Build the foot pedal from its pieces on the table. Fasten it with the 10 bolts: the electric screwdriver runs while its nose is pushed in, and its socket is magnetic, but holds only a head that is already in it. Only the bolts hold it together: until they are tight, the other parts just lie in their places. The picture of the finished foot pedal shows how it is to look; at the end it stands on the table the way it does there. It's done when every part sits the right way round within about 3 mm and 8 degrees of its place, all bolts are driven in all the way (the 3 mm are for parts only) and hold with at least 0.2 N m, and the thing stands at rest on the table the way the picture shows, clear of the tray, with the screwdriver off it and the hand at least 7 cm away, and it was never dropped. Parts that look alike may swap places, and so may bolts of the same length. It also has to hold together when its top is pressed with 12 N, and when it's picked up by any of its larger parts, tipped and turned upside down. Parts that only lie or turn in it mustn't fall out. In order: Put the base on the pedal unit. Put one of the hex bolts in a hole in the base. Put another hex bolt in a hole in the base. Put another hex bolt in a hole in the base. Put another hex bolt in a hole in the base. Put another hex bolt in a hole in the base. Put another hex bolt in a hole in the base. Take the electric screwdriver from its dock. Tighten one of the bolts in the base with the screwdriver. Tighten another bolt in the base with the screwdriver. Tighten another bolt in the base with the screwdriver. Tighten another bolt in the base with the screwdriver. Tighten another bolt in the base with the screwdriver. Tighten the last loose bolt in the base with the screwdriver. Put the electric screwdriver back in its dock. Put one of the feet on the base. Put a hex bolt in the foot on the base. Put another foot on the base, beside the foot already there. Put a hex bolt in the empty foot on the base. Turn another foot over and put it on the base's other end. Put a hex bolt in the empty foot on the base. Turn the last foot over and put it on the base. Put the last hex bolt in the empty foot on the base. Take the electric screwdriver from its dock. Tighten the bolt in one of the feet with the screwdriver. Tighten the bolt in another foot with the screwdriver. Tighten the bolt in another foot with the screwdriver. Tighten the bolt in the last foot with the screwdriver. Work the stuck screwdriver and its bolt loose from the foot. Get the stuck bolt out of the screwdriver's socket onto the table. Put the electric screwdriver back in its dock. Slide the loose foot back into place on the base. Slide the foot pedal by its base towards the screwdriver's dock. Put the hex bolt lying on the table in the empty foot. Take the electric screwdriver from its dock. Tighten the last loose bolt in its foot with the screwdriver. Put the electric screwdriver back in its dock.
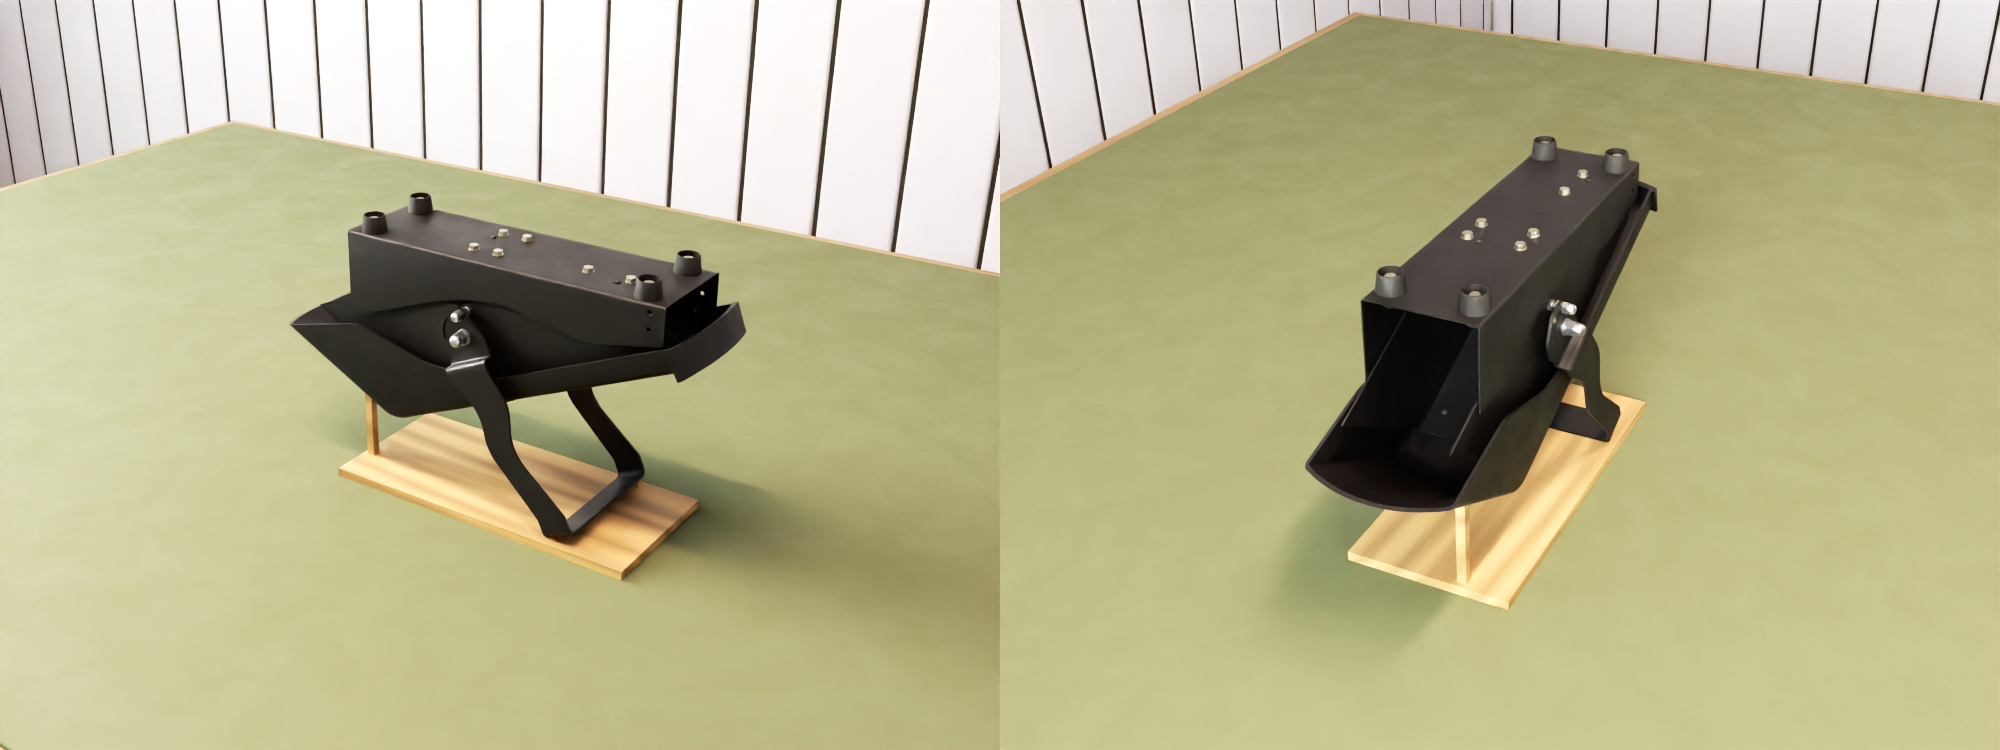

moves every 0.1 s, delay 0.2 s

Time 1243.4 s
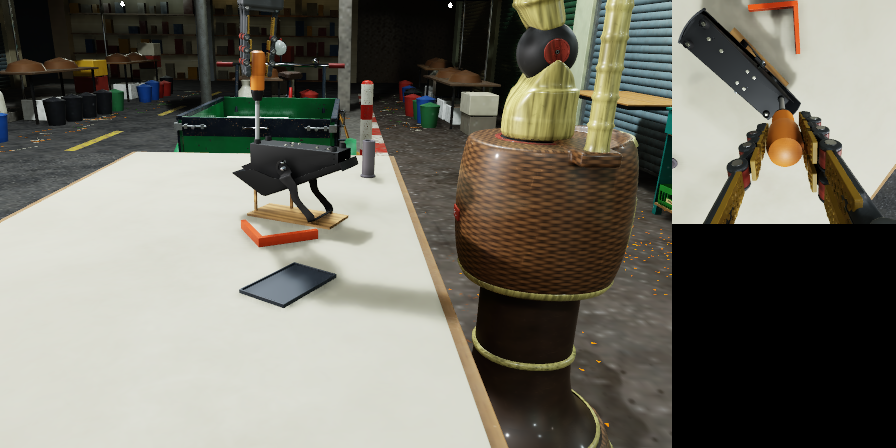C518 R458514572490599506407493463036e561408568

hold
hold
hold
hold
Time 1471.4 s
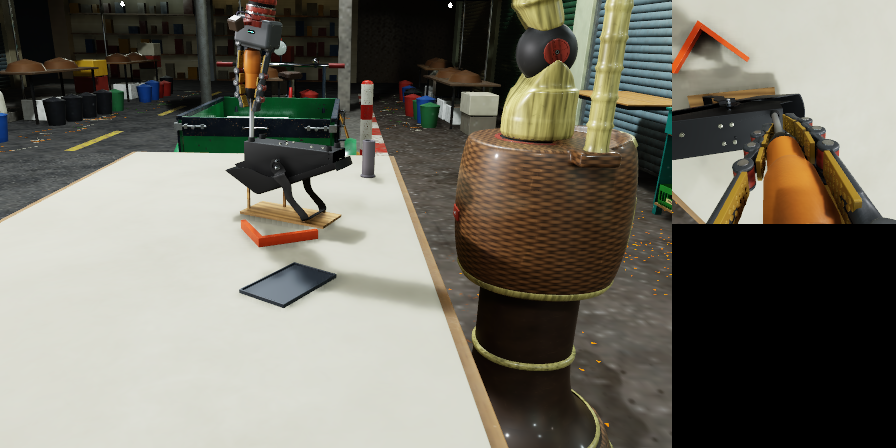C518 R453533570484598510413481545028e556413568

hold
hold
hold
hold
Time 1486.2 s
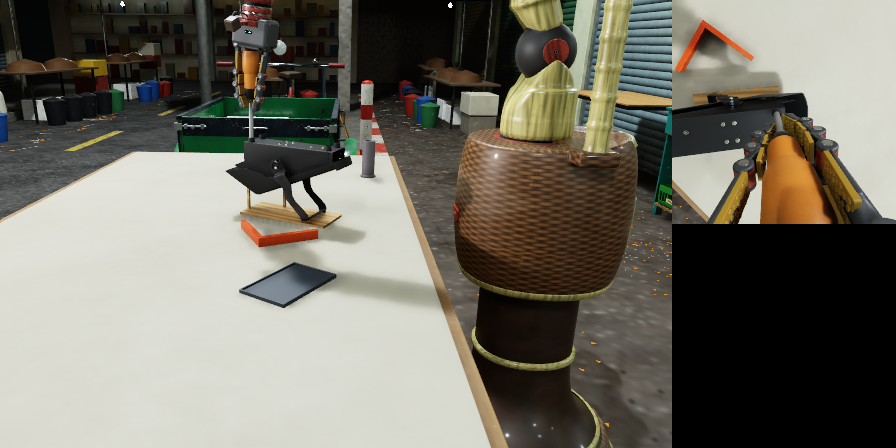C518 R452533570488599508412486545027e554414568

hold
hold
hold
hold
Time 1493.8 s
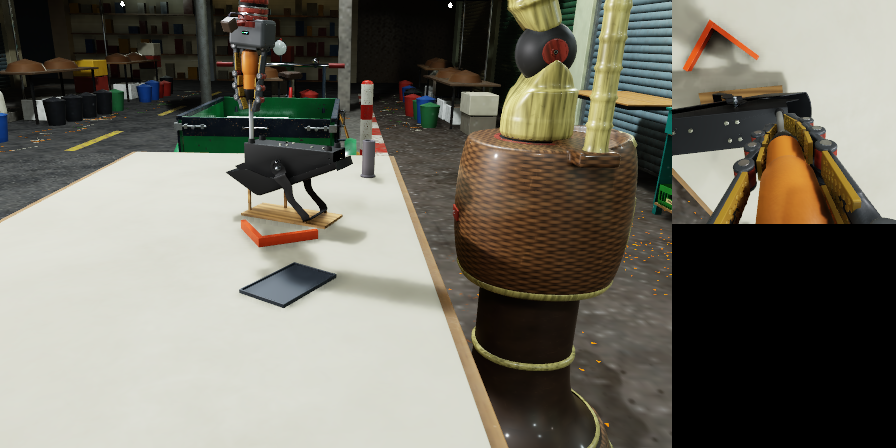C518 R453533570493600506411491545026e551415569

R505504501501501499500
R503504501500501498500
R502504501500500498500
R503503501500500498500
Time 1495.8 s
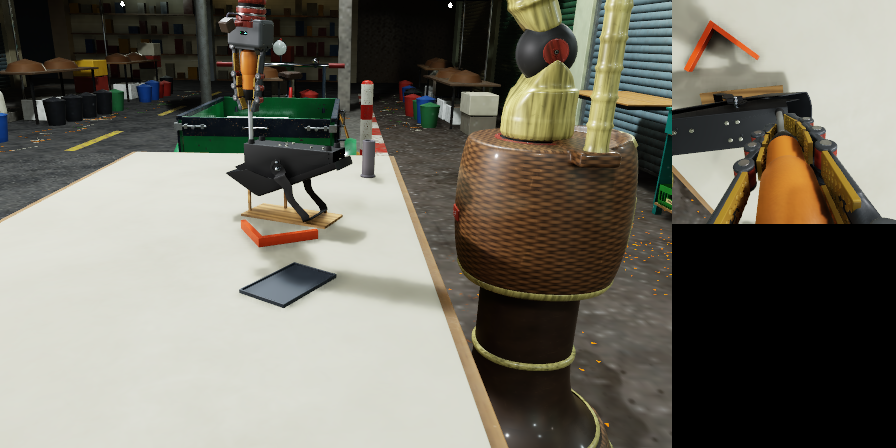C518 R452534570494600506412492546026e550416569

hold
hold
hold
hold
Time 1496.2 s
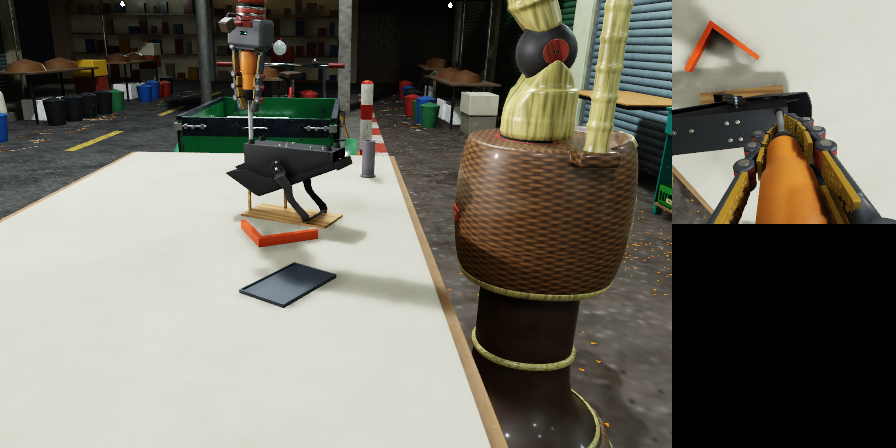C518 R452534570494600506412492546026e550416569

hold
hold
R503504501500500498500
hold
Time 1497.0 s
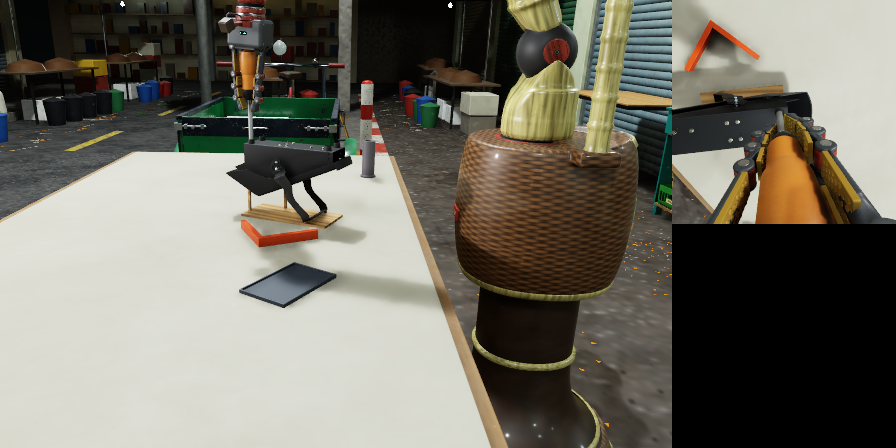C518 R452534570495600506411493546026e549417569

hold
hold
hold
hold
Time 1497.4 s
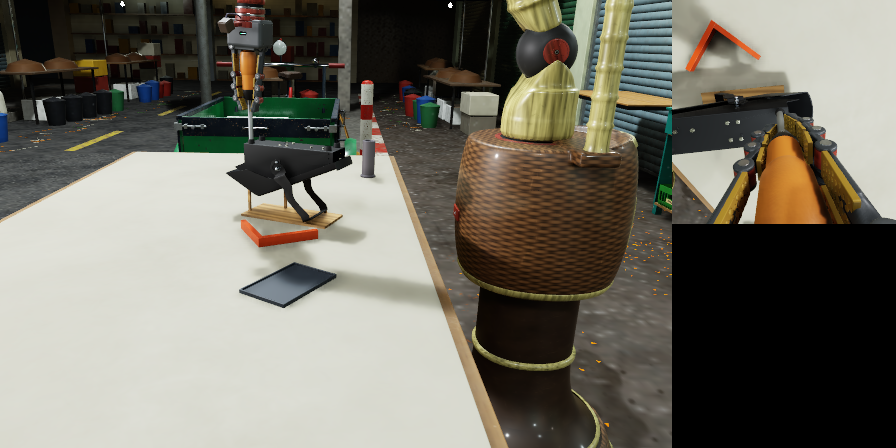C518 R452534570495600505411493546026e549417569

hold
hold
hold
hold
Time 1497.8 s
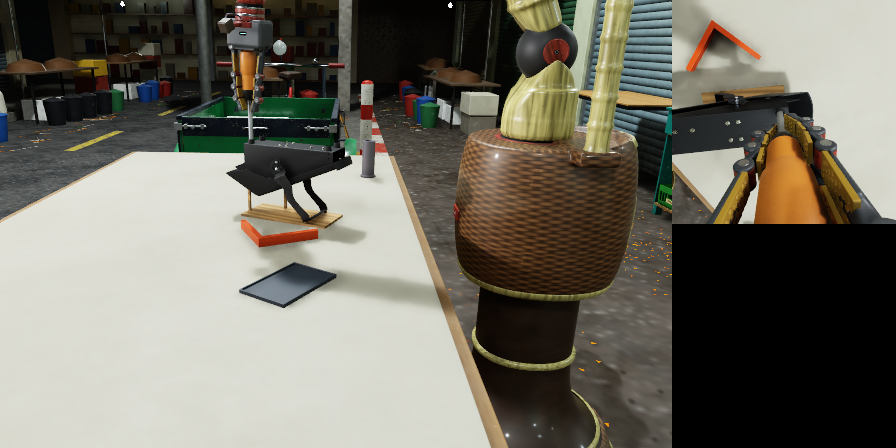C518 R452534570495600505411493546026e549417569

hold
hold
hold
hold
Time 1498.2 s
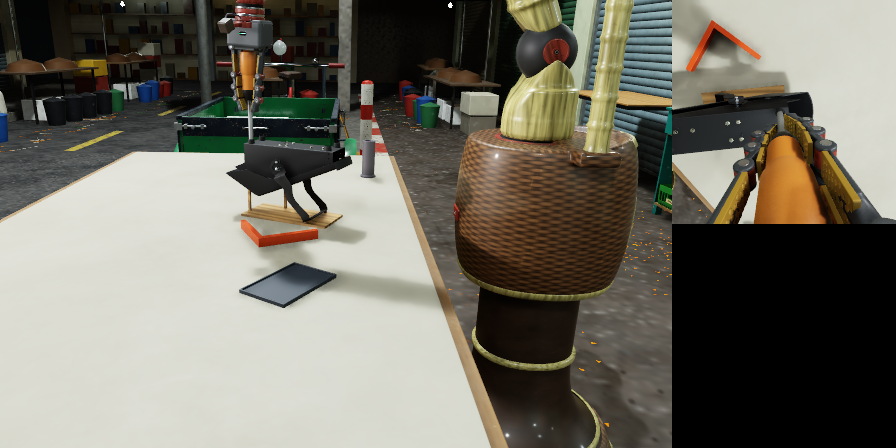C518 R452534570495600505411493546026e549417569

hold
hold
hold
hold
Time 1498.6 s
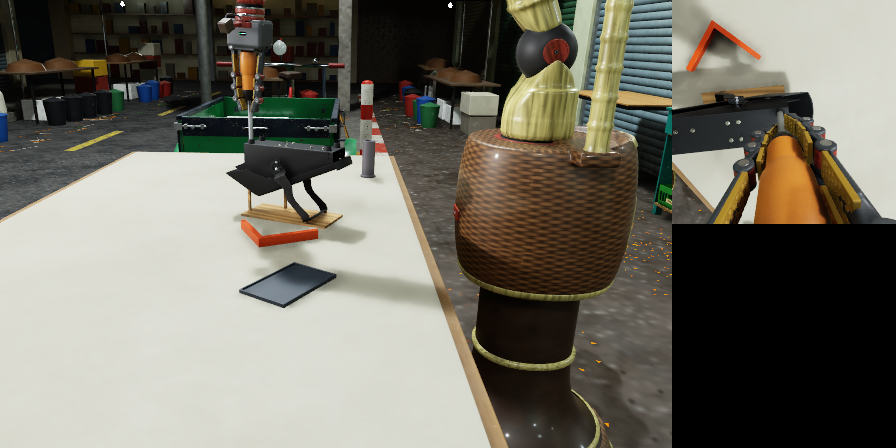C518 R452534570495600505411494546026e549417569

R503503501500500498500
hold
hold
hold
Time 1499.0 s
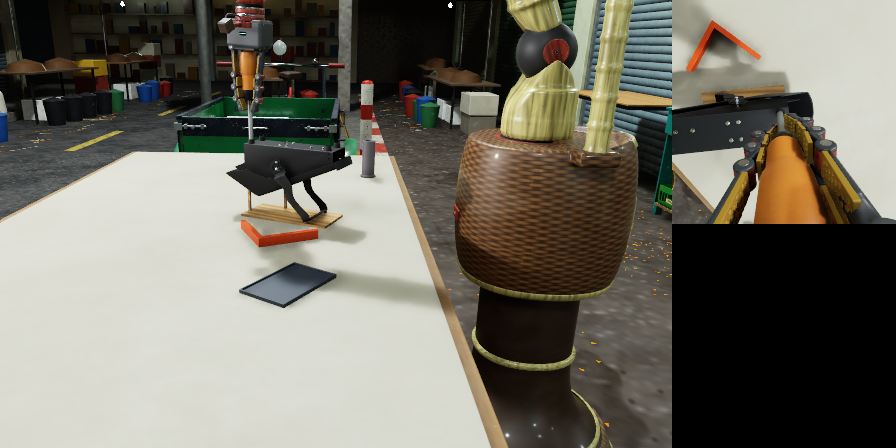C518 R452534570496600505411494546026e549417569

R503503501500500497500
R503503501499500497500
hold
R503502501499500497500
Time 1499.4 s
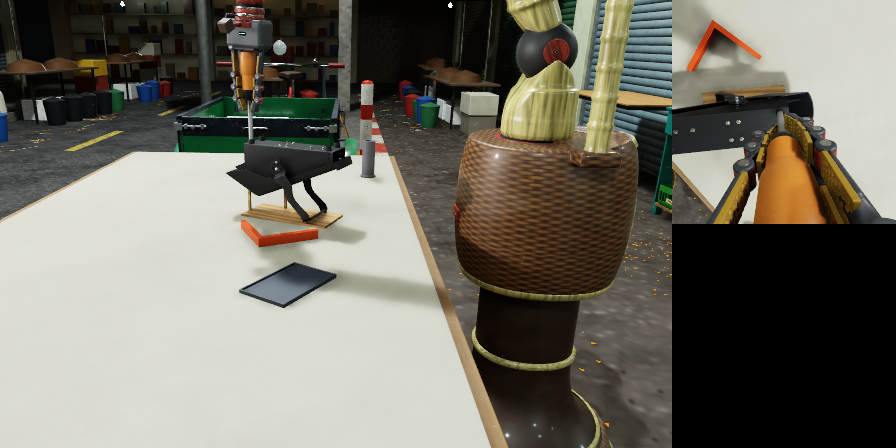C518 R452534570496600505411494546026e548417569

hold
hold
hold
hold
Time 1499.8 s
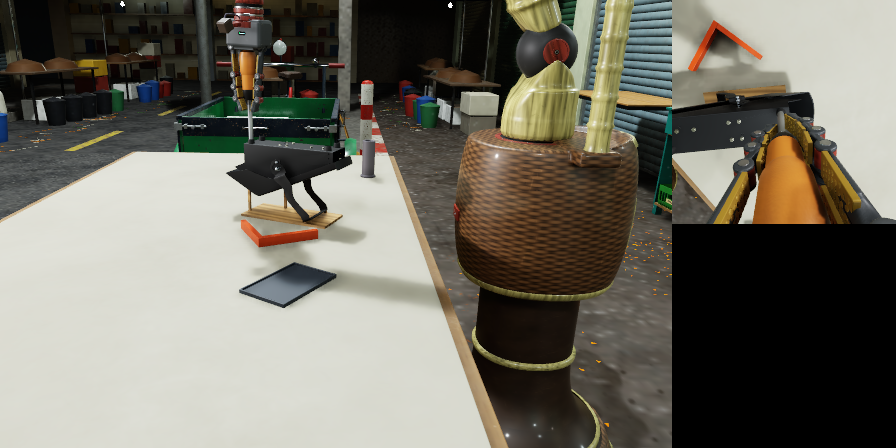C518 R452534570497600505411495546026e548418569

hold
hold
hold
hold
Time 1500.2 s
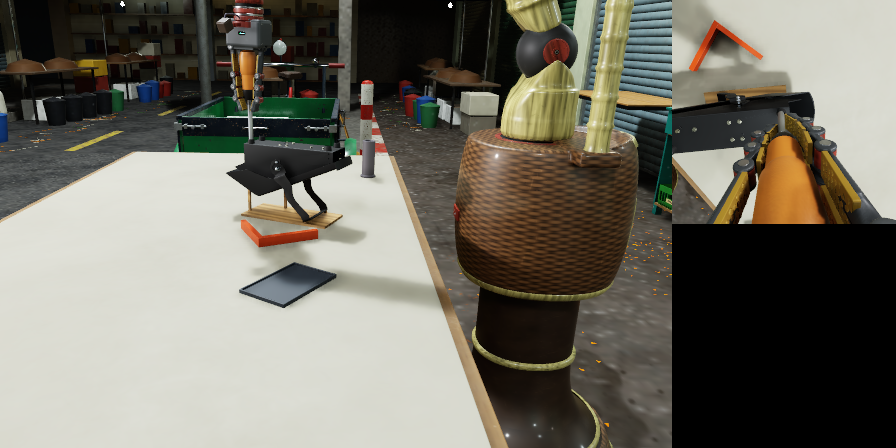C518 R452534570497600505411495546026e548418569

hold
hold
hold
hold
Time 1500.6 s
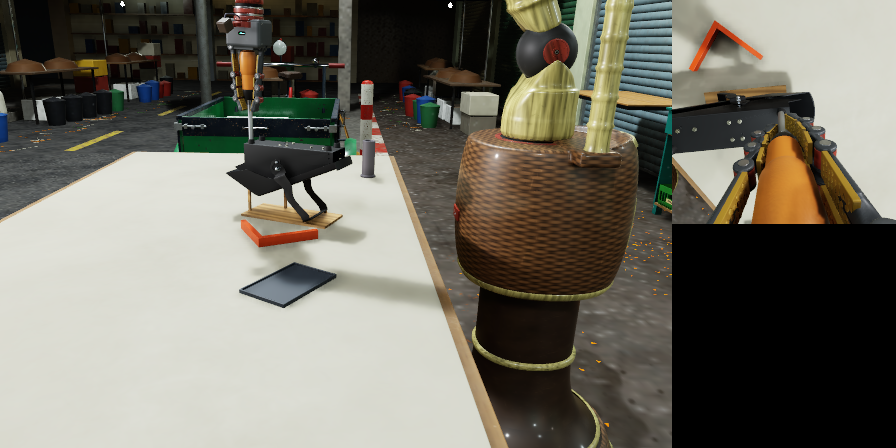C518 R452534570497600505411495546026e548418569

hold
hold
hold
hold
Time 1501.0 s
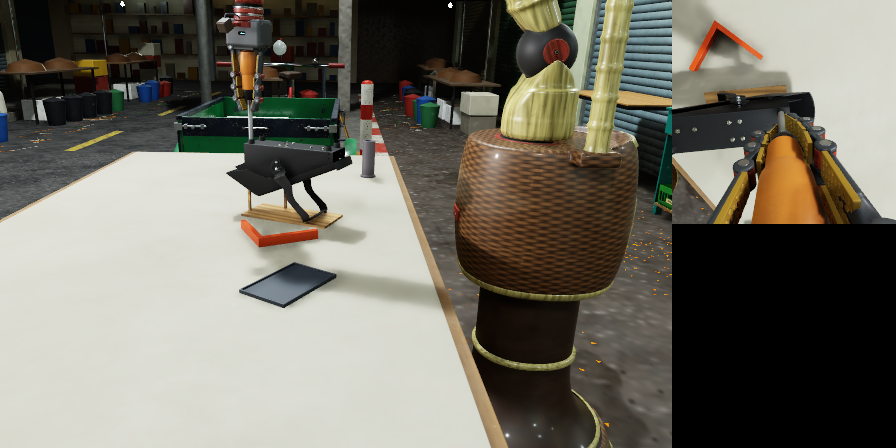C518 R452534570497600504411495546026e548418569

R503503501500500498500
hold
hold
hold
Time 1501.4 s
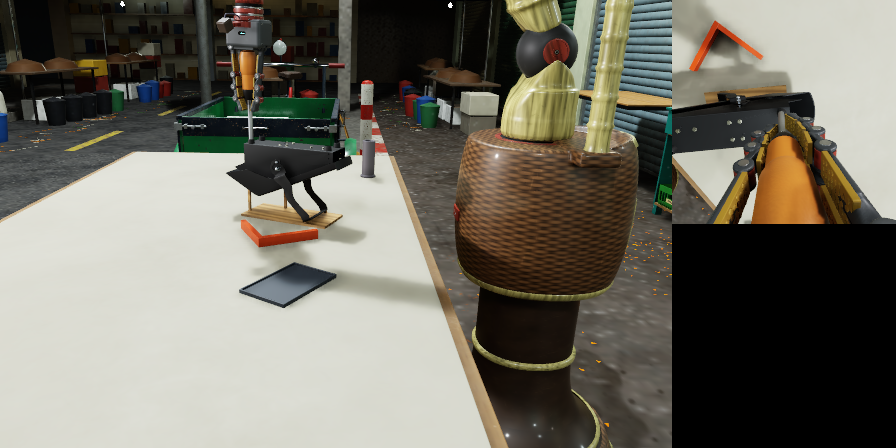C518 R452534570497600504411495546026e548418569

hold
hold
hold
hold
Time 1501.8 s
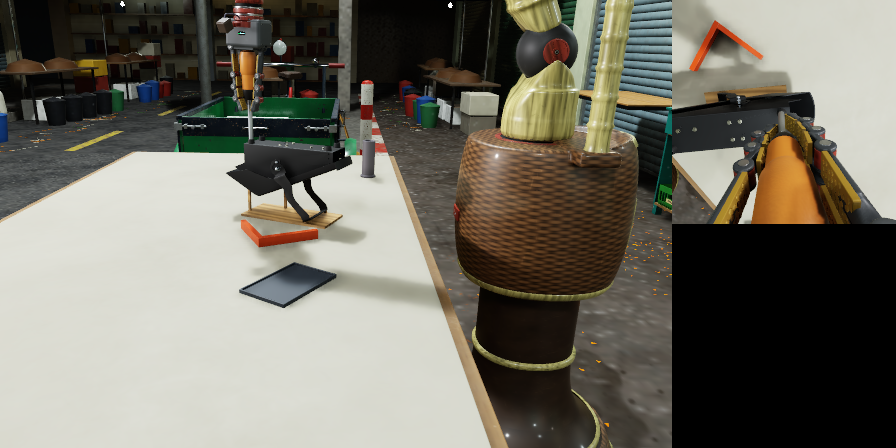C518 R452534570497600504411496546026e548418569

hold
hold
hold
hold
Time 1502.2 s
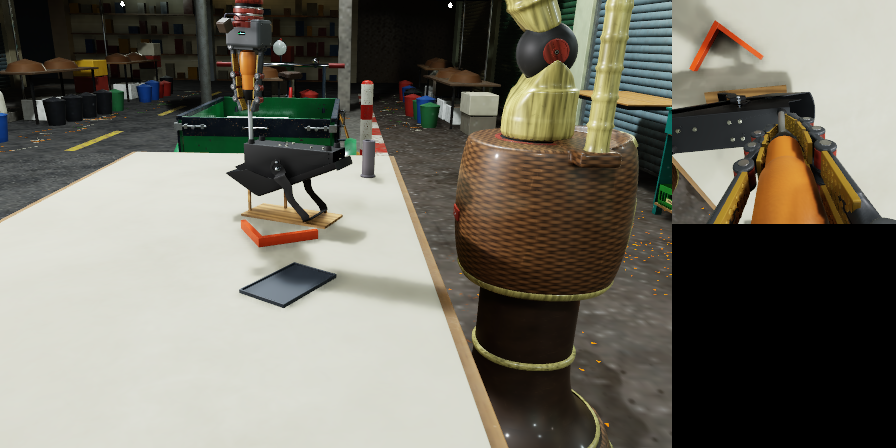C518 R452534570497600504411496546026e548418569

hold
hold
hold
hold
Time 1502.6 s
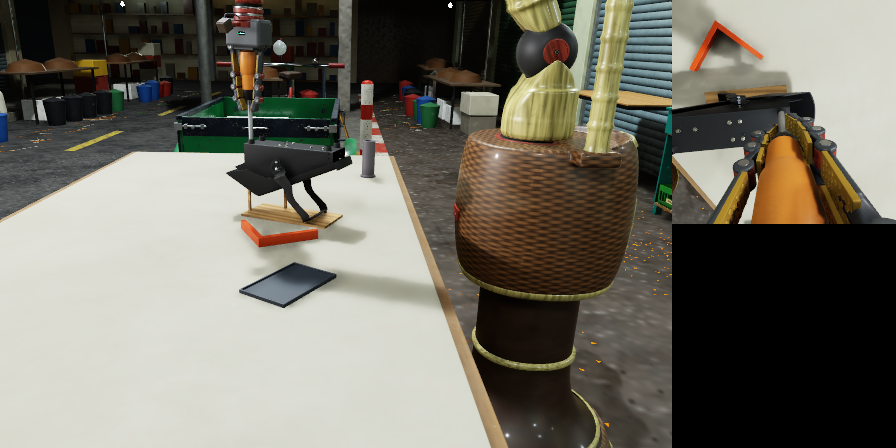C518 R452534570497600504411496546026e548418569

hold
hold
hold
hold
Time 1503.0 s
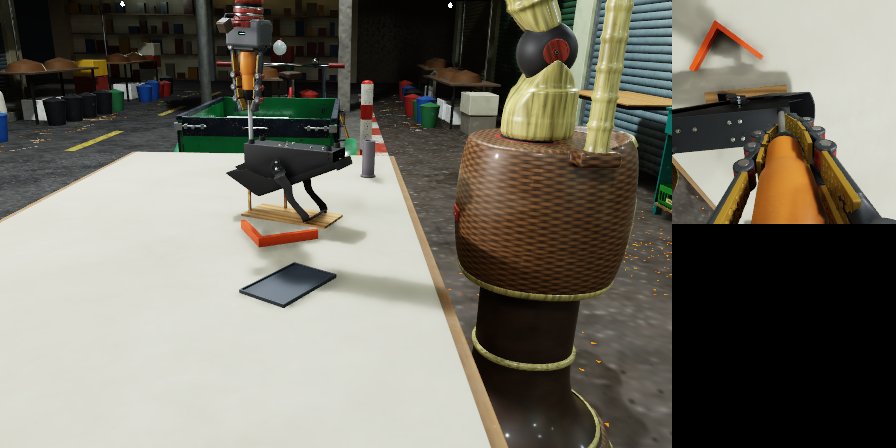C518 R452534570497600504411496546026e548418569

hold
hold
hold
hold
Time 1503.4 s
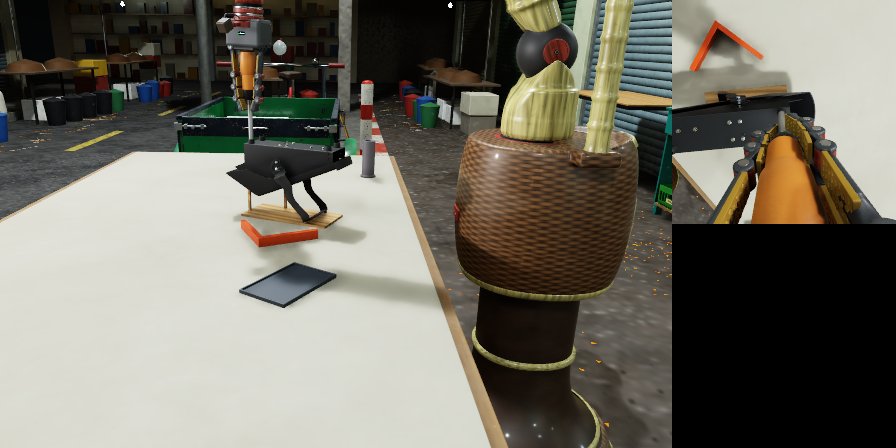C518 R452534570497600504411496546026e548418569

hold
hold
hold
hold
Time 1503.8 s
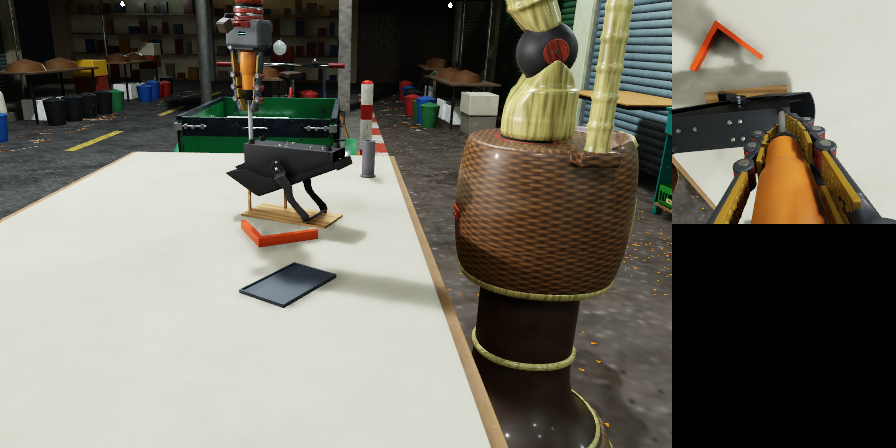C518 R452534570498600504411496546026e548418569

hold
hold
hold
hold
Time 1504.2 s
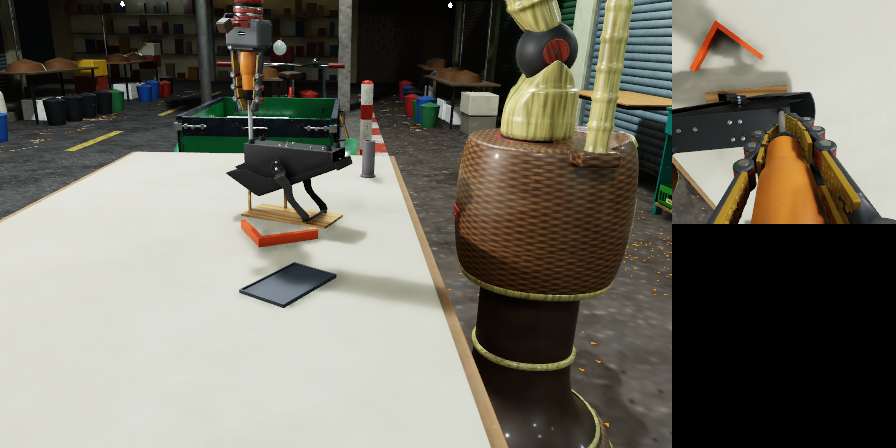C518 R452534570498600504411496546025e548418569

hold
hold
hold
hold
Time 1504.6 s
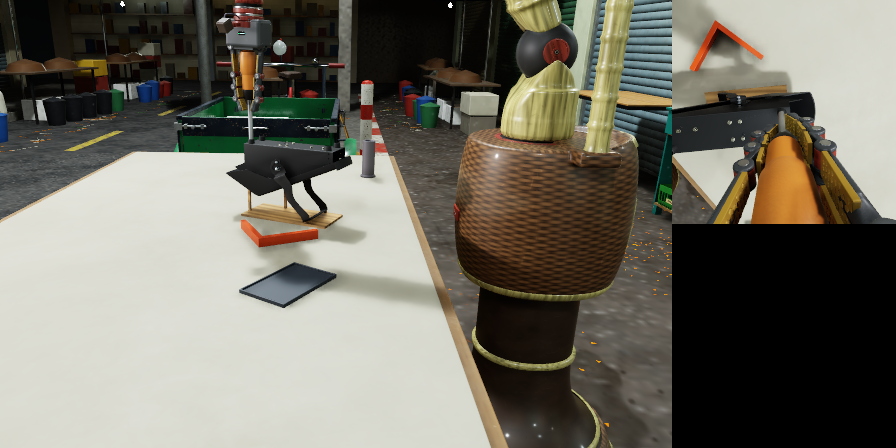C518 R452534570498600504411496546025e548418569

hold
hold
hold
hold
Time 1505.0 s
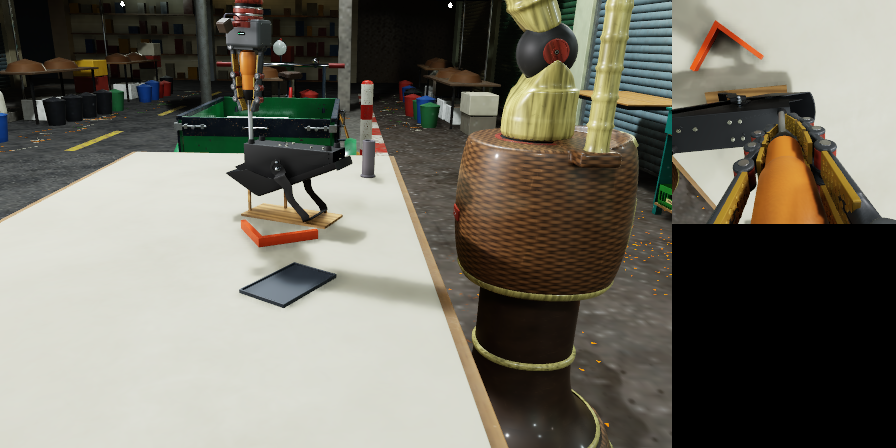C518 R452534570498600504411496546025e548418569

hold
hold
hold
hold
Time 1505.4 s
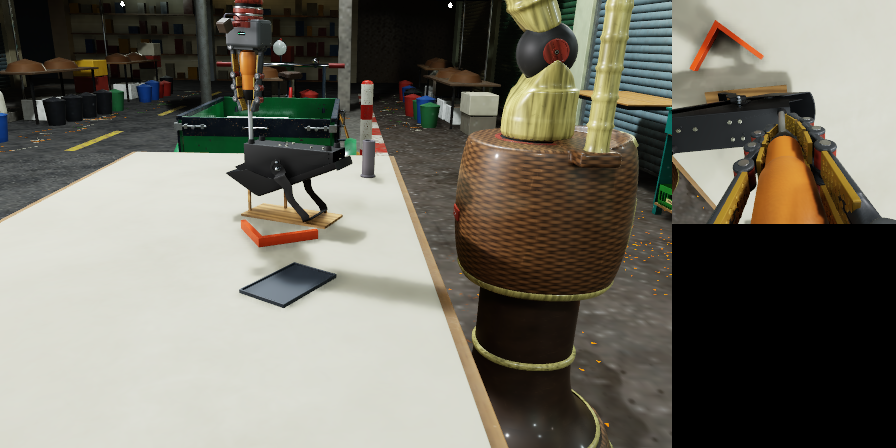C518 R452534570498600504411496546025e548418569

hold
hold
hold
hold
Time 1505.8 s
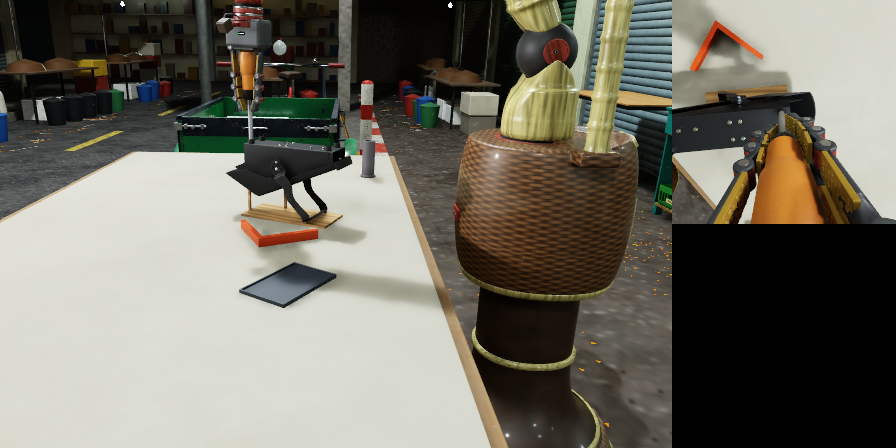C518 R452534570498600504411496546025e548418569

hold
hold
R502501501
hold
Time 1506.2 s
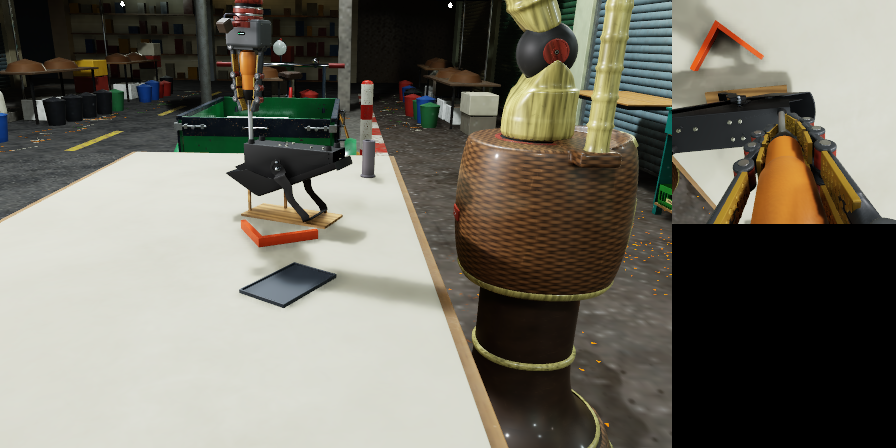C518 R452534570498600504411496546025e548418569

R502500501
R502499501
hold
hold
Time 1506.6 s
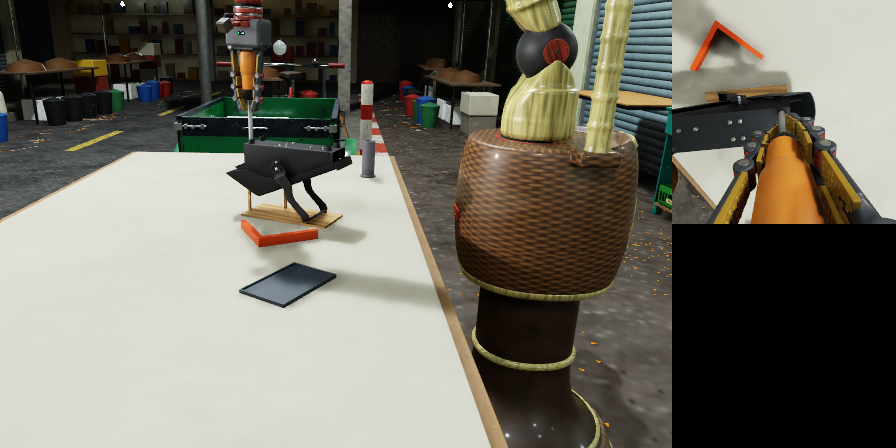C518 R452534570498600504411496546025e548418569

hold
hold
hold
hold
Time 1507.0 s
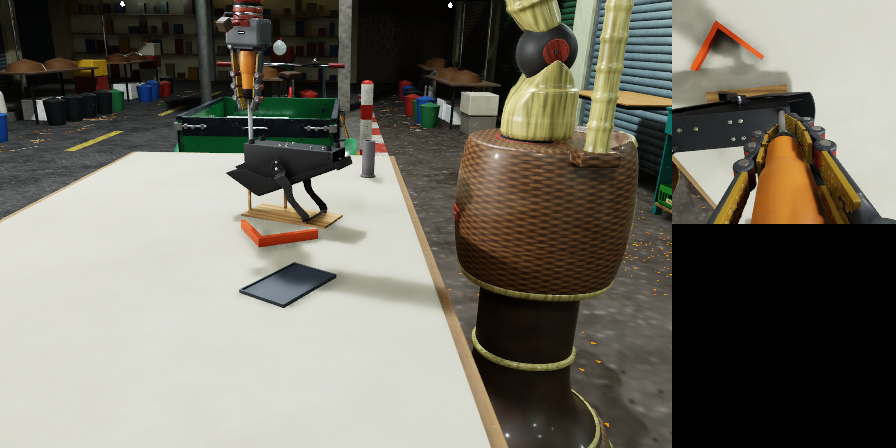C518 R452533570498600504411496546025e548418569

hold
hold
hold
hold
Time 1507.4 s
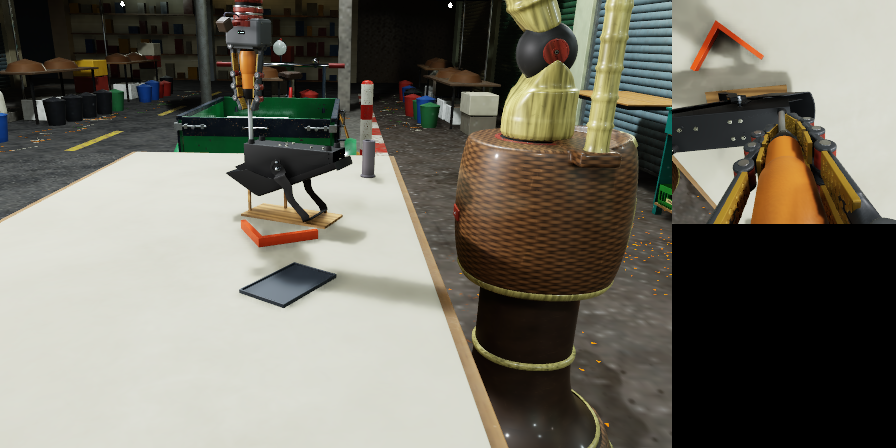C518 R452533570498600504411496546025e548418569

hold
hold
hold
hold
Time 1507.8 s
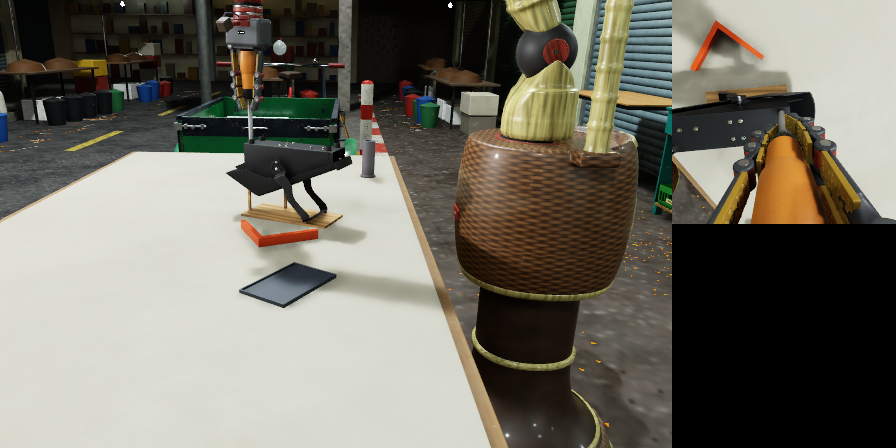C518 R452533570498600504411496546025e548418569

hold
hold
hold
hold
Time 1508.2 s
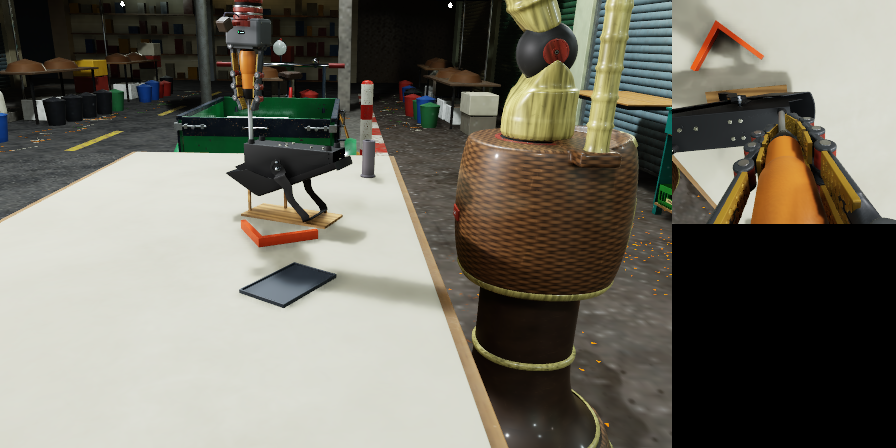C518 R452533570498600504411496546025e548418569

hold
hold
hold
hold
